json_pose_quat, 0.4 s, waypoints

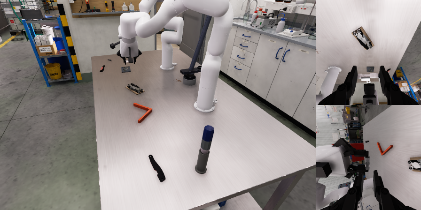R 445 -36 265, 8 92 -37, -3 -37 -93, 22. L 453 55 252, -3 -38 -92, 99 -12 2, 47. Camera 621 1123 645, -26 -79 -56, -95 31 0
{"right": {"position": [0.445, -0.036, 0.265], "rotation": [0.560, -0.828, 0.033, -0.023], "gripper": 0.022}, "left": {"position": [0.453, 0.055, 0.252], "rotation": [0.137, 0.736, 0.648, -0.140], "gripper": 0.047}}

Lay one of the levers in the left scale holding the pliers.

{"right": {"position": [0.444, -0.043, 0.266], "rotation": [0.557, -0.829, 0.031, -0.023]}, "left": {"position": [0.454, 0.054, 0.250], "rotation": [0.135, 0.744, 0.640, -0.137], "gripper": 0.036}}
